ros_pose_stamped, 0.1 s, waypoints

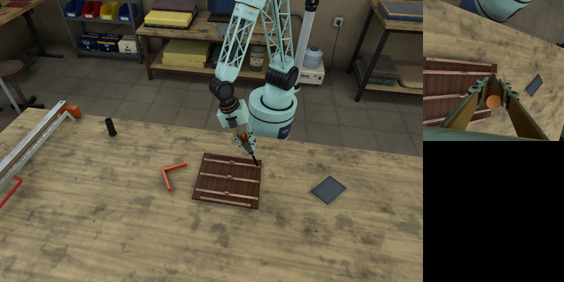R 228 -439 154, 32 26 -91, 70 58 41, 30. Base. Camera 856 -1169 1120, -56 45 -70, 63 78 0
pose: {position: {x: 0.2276, y: -0.4390, z: 0.1542}, orientation: {x: 0.417, y: 0.885, z: 0.188, w: 0.090}}
gripper: {position: 0.0297}
base: {forward: 0.0000, left: 0.0000, turn_left: 0.000}

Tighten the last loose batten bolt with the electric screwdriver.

pose: {position: {x: 0.2274, y: -0.4389, z: 0.1546}, orientation: {x: 0.418, y: 0.886, z: 0.181, w: 0.088}}
gripper: {position: 0.0003}
base: {forward: 0.0003, left: 0.0005, turn_left: 0.000}
